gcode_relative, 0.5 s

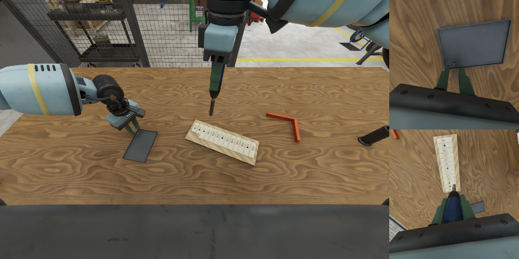R 488 -54 1060, 0 0 -100, -96 29 0, 28. L 524 261 796, 0 0 -100, -86 51 0, 22. Base. Head 0 55. Camera 201 0 1257, 57 0 -82, 0 -100 0

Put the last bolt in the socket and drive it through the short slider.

T1 G91 G1 X0.0 Y0.0 Z0.0 A0.0 B0.0 C0.0 S0.0
T2 G91 G1 X0.6 Y0.4 Z-0.7 A-0.1 B0.0 C-0.3 S19.0
